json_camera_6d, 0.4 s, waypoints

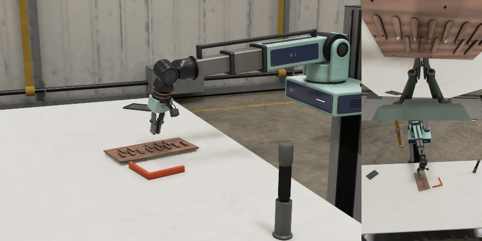R -91 32 1955, -18 86 48, -80 15 -57, 6. Base. Camera 601, -1 -97 -26
{"arm": {"position": [-0.091, 0.032, 1.955], "rotation": [0.567, 0.488, -0.663, -0.804, 0.154, -0.574], "gripper": 0.006}, "base": [0.000, 0.000, 0.000]}

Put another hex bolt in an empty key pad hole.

{"arm": {"position": [-0.081, 0.062, 1.912], "rotation": [0.589, 0.558, -0.584, -0.768, 0.162, -0.620], "gripper": 0.000}, "base": [0.000, 0.000, 0.000]}
